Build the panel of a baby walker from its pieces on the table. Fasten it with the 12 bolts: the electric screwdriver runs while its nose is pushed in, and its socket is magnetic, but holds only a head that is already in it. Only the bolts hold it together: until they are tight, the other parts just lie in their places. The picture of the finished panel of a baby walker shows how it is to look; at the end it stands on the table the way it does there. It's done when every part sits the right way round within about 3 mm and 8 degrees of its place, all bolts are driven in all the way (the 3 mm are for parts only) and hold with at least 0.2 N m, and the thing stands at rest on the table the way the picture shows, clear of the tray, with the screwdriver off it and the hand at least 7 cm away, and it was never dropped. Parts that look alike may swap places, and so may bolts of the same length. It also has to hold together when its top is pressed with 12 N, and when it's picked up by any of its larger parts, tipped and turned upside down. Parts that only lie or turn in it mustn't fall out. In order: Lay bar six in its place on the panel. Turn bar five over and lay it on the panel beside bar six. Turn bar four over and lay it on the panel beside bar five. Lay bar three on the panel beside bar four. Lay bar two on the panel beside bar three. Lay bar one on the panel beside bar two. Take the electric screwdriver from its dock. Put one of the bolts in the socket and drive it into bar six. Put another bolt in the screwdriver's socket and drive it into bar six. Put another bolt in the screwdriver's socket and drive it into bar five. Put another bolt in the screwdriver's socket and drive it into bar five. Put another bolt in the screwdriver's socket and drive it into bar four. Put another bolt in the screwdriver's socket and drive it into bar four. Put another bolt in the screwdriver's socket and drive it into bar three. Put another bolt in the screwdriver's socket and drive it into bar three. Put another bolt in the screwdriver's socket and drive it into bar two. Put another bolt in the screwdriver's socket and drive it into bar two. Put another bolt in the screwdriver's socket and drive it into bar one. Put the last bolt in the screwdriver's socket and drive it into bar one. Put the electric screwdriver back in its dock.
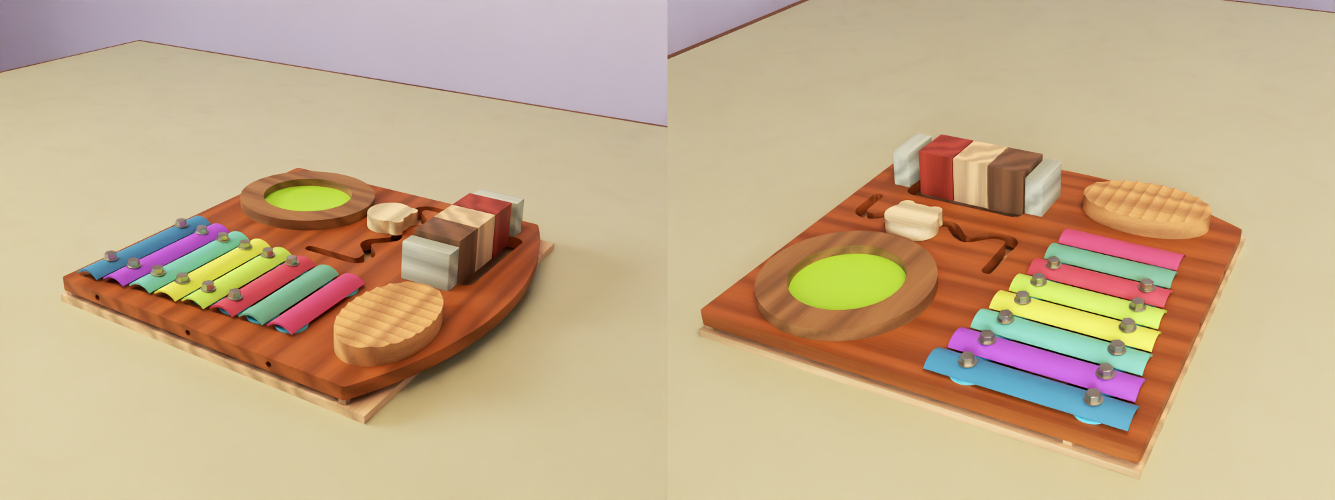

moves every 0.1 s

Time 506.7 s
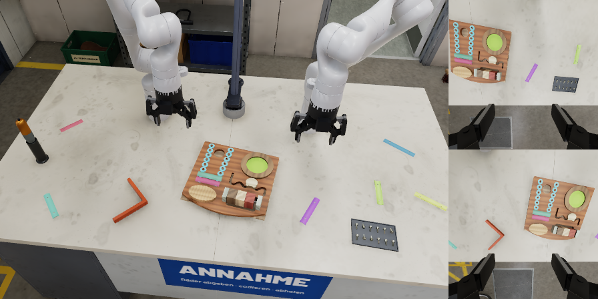C548 R462693448500600500599500490085e421602515 L566687429498600499600502491085e622613483

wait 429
R500500500500500500479
R498501500500502500500
R494503500500506500500
R488505500500511500500
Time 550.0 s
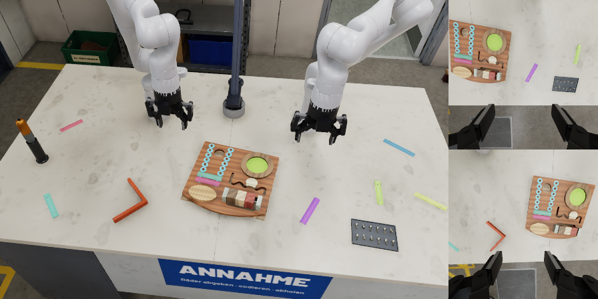C548 R460694448500600501599500484063e421602515 L566687429498600499600502491085e622613483

R484508501500515499500
R481509501500517499500
R480510502501518499500
R479510502501519499500
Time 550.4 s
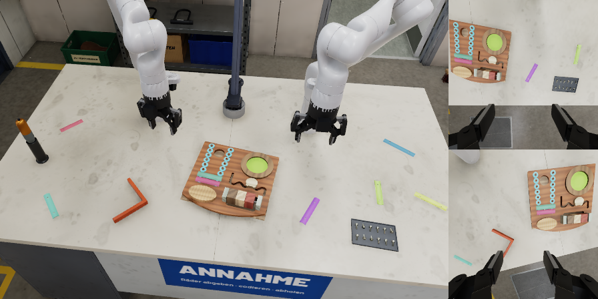C548 R452698449502600501591499459064e420601518 L566687429498600499600502491085e623613483

R479510502500519499500
R479509502500519500500
R480509503500518500500
R479510502500518499500
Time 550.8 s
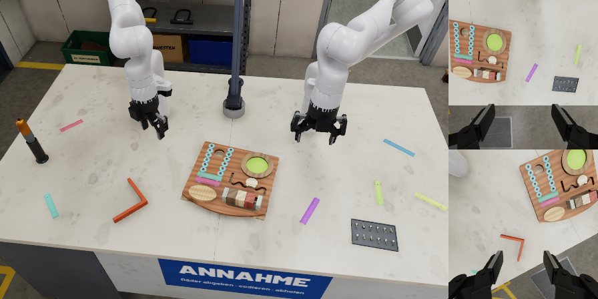C548 R443702450503600501577498436064e419600521 L566687429498600499600502491085e623613483

R479510504501518499500
R479509505501519499500
R479509505500519500500
R478510504500518500500
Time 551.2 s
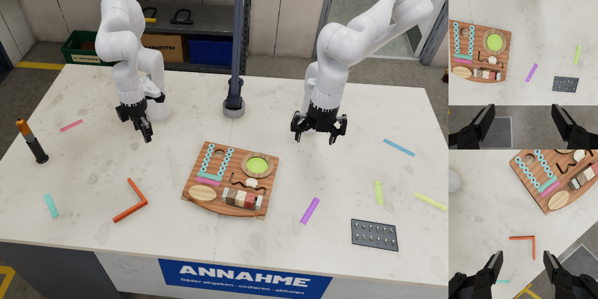C548 R434707452504600501556498417064e418600524 L566687429498600499600502491085e623613483

R478510505500518500500
R479510506500518499500
R479510506501519499500
R479510506501519500500
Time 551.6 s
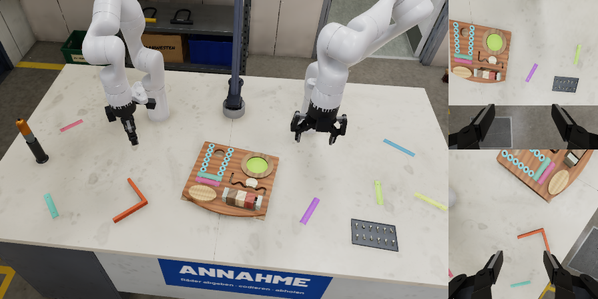C548 R426710454505600500535499406064e418600526 L566687429498600499600502491085e623613483

R479509506500518500500
R479509507500518500500
R479509507501518500500
R479509507501519500500
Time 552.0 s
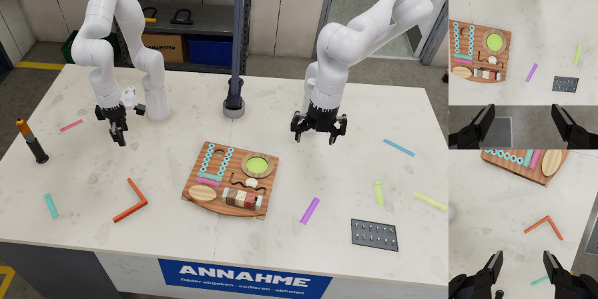C548 R416715457505600500505500400064e417599527 L566687429498600499600502491085e623613483

R479509508500518499500
R479510509500518499500
R479510509500519500500
R480510509501519500500
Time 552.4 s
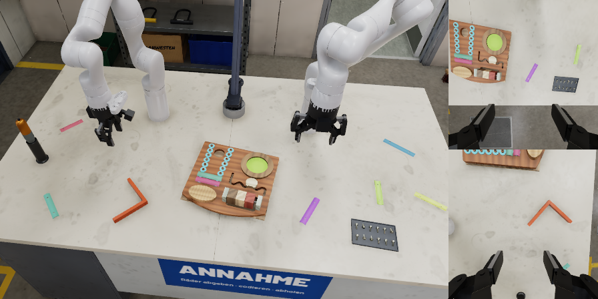C548 R409719460506600499481500402064e416599528 L566687429498600499600502491085e623613483

R479509509501518500500
R480510510501518500500
R479510510500519500500
R480510511500519500500
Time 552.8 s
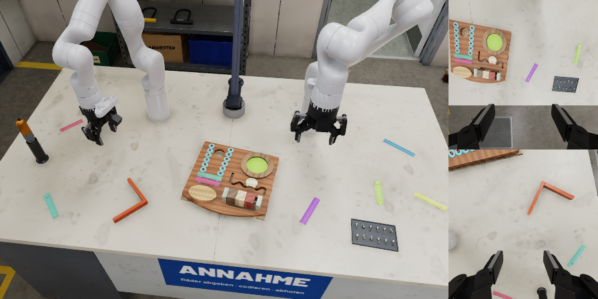C548 R399723465506600498451501413064e415600528 L566687429498600499600502491085e623613483

R480509510500518500500
R480508511501518500500
R480509511501518500500
R480510512500519500500
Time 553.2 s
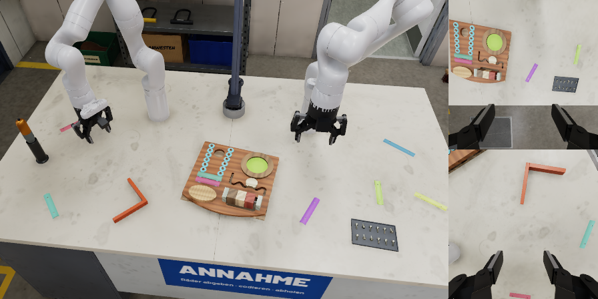C548 R390727470506600498430503429064e414600527 L566687429498600499600502491085e623613483

R480510512500519500500
R481509512501518500500
R481509512501518500500
R482510513501518500500
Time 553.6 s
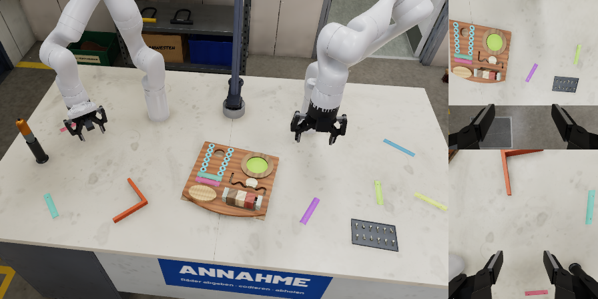C548 R382731475506600497413503451064e411600526 L566687429498600499600502491085e623613483

R481510514500519500500
R481510513500519500500
R481509513501518500500
R482509514501518500500
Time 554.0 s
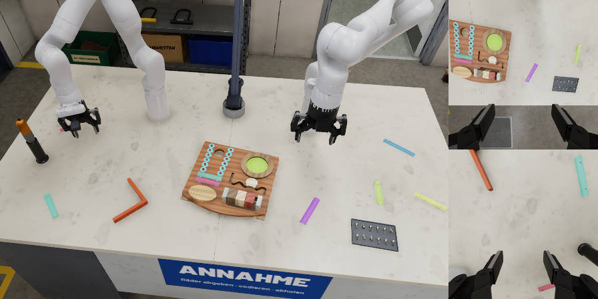C548 R374736481505600497403504476064e409601525 L566687429498600499600502491085e623613483

R483509515501518500500
R483510515501519500500
R482509514500519500500
R483509515500518500500
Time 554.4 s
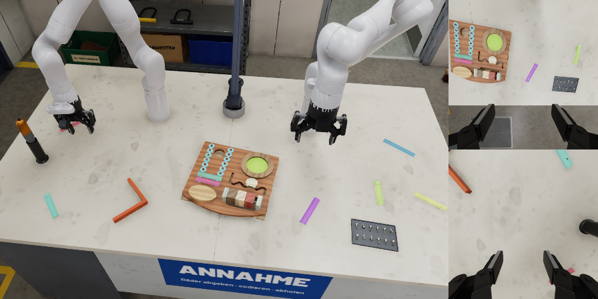C548 R367740487505600496400505504064e405602523 L566687429498600499600502491085e623613483

R483509516501518501500
R485510516501519500500
R484510516501519500500
R484510516501518500500
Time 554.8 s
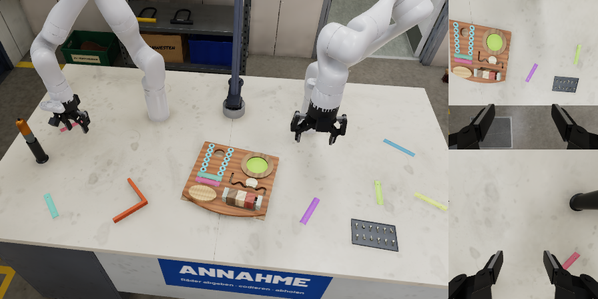C548 R361744493504600496405505531064e401603522 L566687429498600499600502491085e623613483

R485509516501518501500
R484509516501519501500
R485510516501518500500
R486509517500518500500
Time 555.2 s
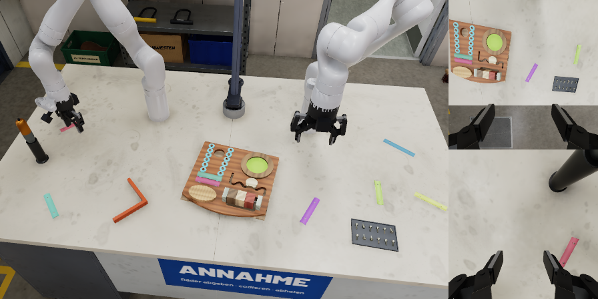C548 R354748500503600497417504555064e397605520 L566687429498600499600502491085e623613483

R486509517500519501500
R487509517501519500500
R486510518501518500500
R486509517501518500500
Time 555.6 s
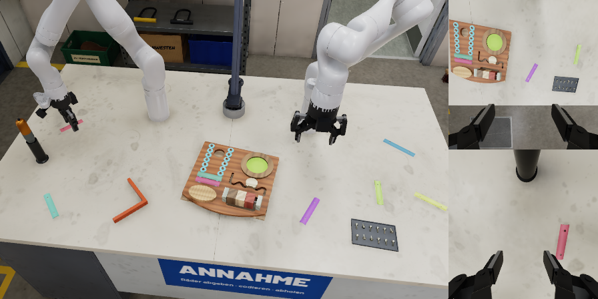C548 R349751506502600497433503574064e392607519 L566687429498600499600502491085e623613483

R488510518501518500500
R488509517501518501500
R488510519501519501500
R487510518501519501500
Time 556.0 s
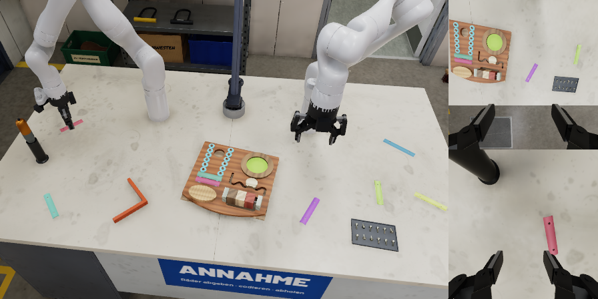C548 R343756515500600498459502591064e387610517 L566687429498600499600502491085e623613483

R488510518501518500500
R489509517501518500500
R489509518501519501500
R490509517501518501500
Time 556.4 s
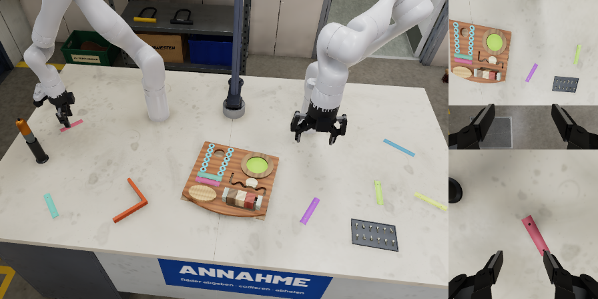C548 R338760522500600500485500599064e380613516 L566687429498600499600502491085e623613483

R490509518501518501500
R492508516500516500500
R494506512500512500500
R497504507500507501500
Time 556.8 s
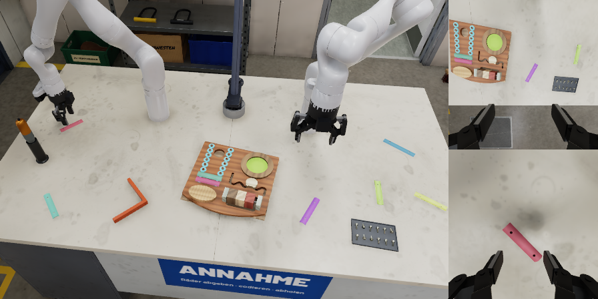C548 R335763528499600500505500600064e375616516 L566687429498600499600502491085e623613483

R499502502
R500500501501500500500
hold
hold
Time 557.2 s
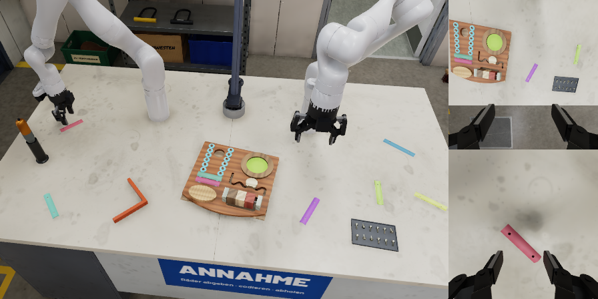C548 R335763528499600501506499600064e375616516 L566687429498600499600502491085e622613483

hold
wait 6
R500504500
R500510499
R501516499
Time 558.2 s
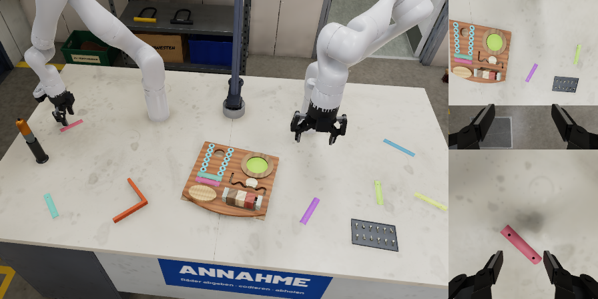C548 R335765528499600501506499600064e374617516 L566687429498600499600502491085e623613483

R500518499
R500516499
R500511499
R500506500499502500500
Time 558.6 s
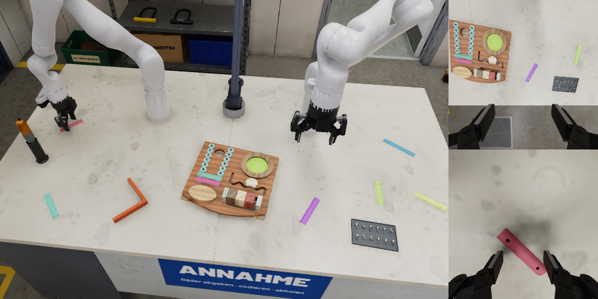C548 R335772527499600501506499600064e368621515 L566687429498600499600502491085e623613483

R500504500499504500500
R499502500500508500500
R499501500500513500500
R499500500500517501500
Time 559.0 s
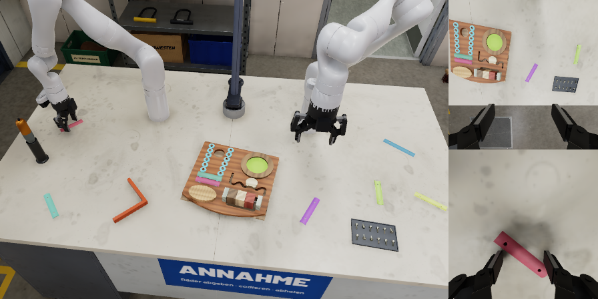C548 R335773527500600500518500598064e367622515 L566687429498600499600502491085e622613483

R500500500500519501500
R501500500500519500500
R501501500500519500500
R500501500500519500500
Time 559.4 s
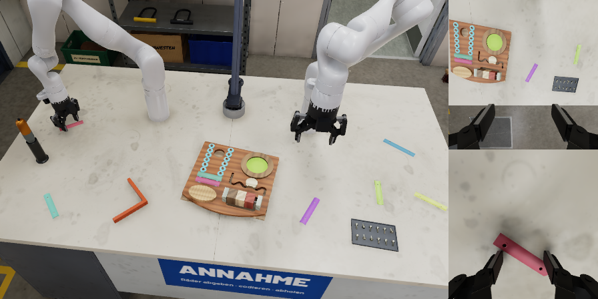C548 R335773527499600500544500590064e368623512 L566687429498600499600502491085e622613483

R500501500500518499500
R500501500500518499500
R501501500501519500500
R501501500501519500500
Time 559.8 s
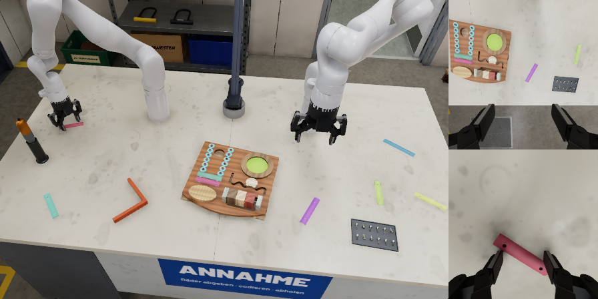C548 R335773527500600500564500577065e369624508 L566687429498600499600502491085e622613483

R500501500500519500500
R500502500500517500500
R501502500500513500500
R501502500500509500506
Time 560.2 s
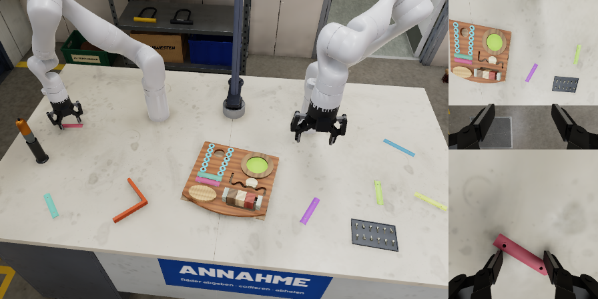C548 R334772527499600501583500556065e369625505 L566687429498600499600502491085e622613483

hold
R501502500
hold
R500497500
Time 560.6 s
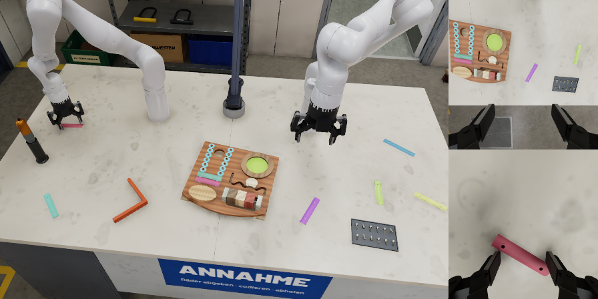C548 R334773527499600501585500553071e369626504 L566687429498600499600502491085e622613483

R500492500
R501488500500498500460
R503487500500494499460
R506490499500490499460
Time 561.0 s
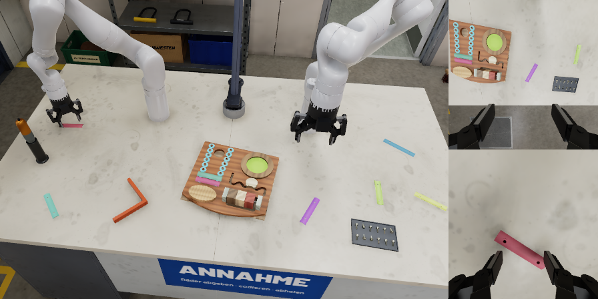C548 R335769527500600501583500556055e372623505 L566687429498600499600502491085e622613483

R509494498500486500460
R511497498500483500474
R510498499500483500500
R511499499500483500500
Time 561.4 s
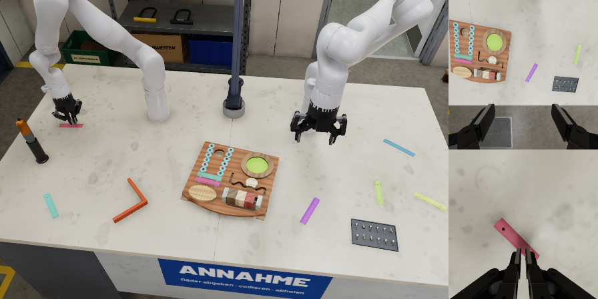C548 R339767527500600501570500571007e375619508 L566687429498600499600502491085e622613483

R511498499500483500500
R511498499500482500500
R511498499500482500500
R511498499500483500500
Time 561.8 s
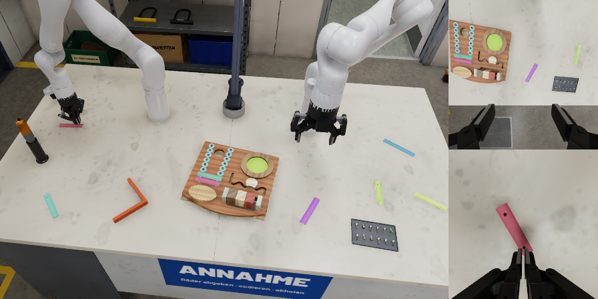C548 R344766526499600501546500589004e378616512 L566687429498600499600502491085e622613483

R512499499500483500500
R511498499500483500500
R511498499500483500500
R510498499500484500500
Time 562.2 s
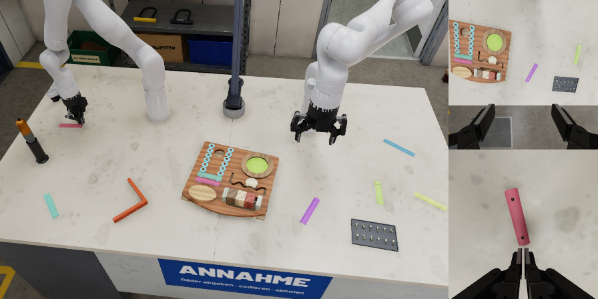C548 R349766526499600500523500597004e380614515 L566687429498600499600502491085e622613483

R508499499500488500500
R505499500500493500500
R502500500500497500500
R500500500
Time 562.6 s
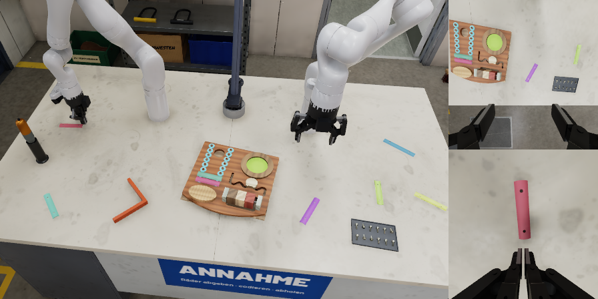C548 R351765526499600500510500599004e381612517 L566687429498600499600502491085e622613483

hold
hold
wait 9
R500501500500499500500
R500504502500498500500
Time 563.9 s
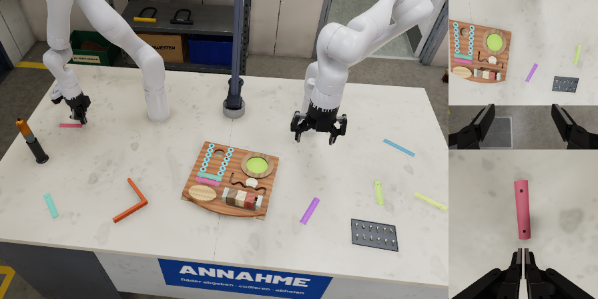C548 R351765526499600500510500600004e381613517 L566687429498600499600502491085e622613483

R500507503500496500500
R501509503500496500500
R501509502500496500500
R501508501
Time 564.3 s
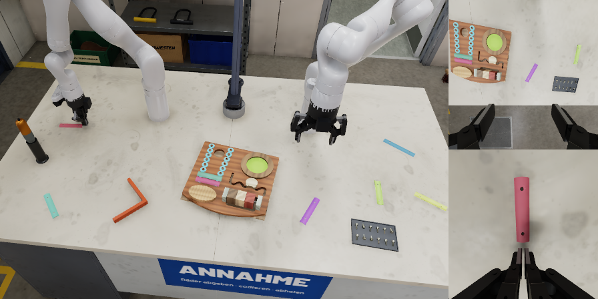C548 R352769527499600501504499600004e377614518 L566687429498600499600502491085e623613483

R500506501
hold
R499500500
R495499500
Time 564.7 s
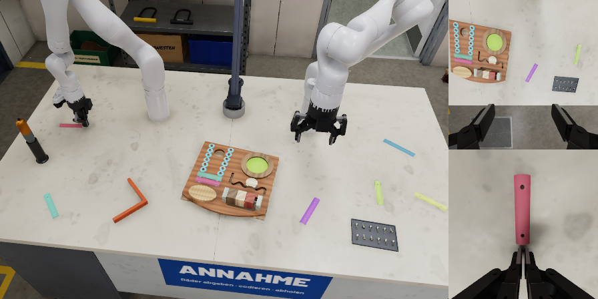C548 R352770527499600501504499600004e375615519 L566687429498600499600502491085e622613483

R489500500
R482500501
R475500501e492507493
R472500501
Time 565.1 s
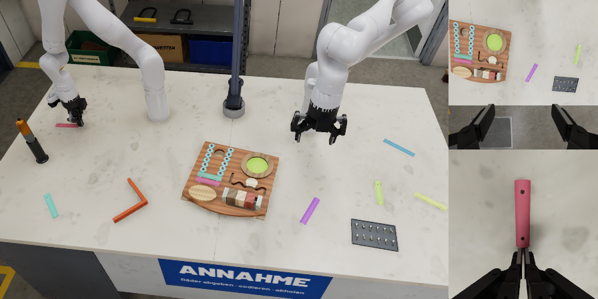C548 R345770527499600500504500600003e373617517 L566687429498600499600502491085e623613483

R472500501500499500497
R472500501
R472501501
R471500501500500500506
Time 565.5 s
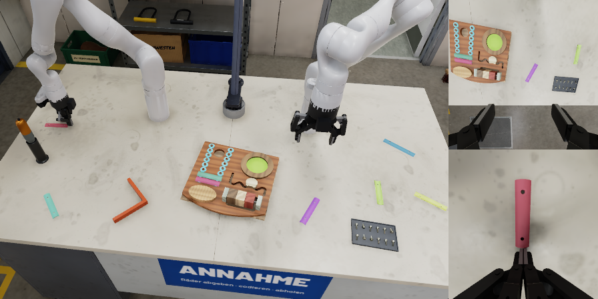C548 R333770528499600501503500600000e368621516 L566687429498600499600502491085e623613483

R471500502
R472500502
R472500501
R472500501
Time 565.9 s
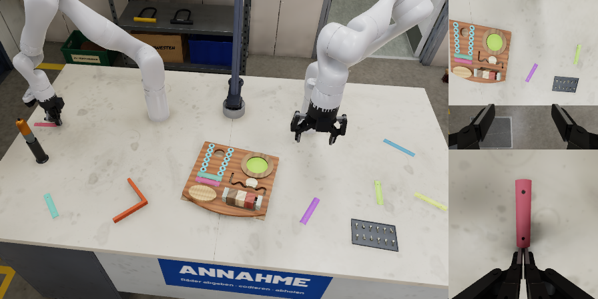C548 R321770528499600501503499600001e363625515 L566687429498600499600502491085e623613483

R472501501
R474501501
R477500500
R482500500
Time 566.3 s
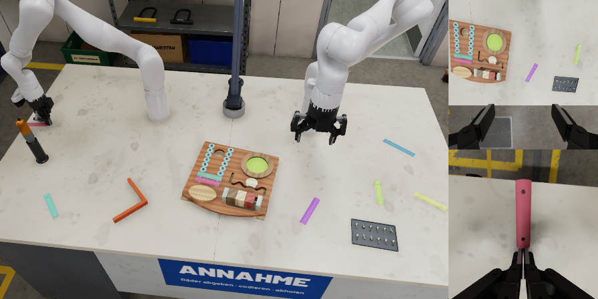C548 R310770528499600501503499600001e358630514 L566687429498600499600502491085e623613483

R486500500
R490500501
R491499501
hold
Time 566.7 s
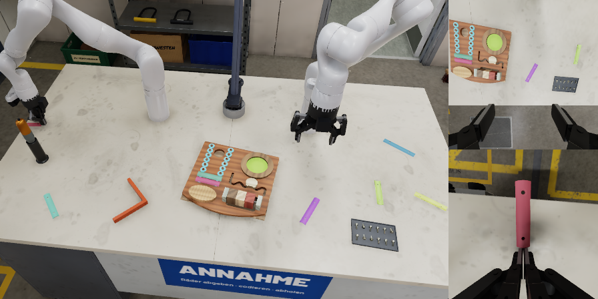C548 R305770529499600501503499600002e356632515 L566687429498600499600502491085e622613483

R499499500
R501494500
R499490500500500500531
R489490500
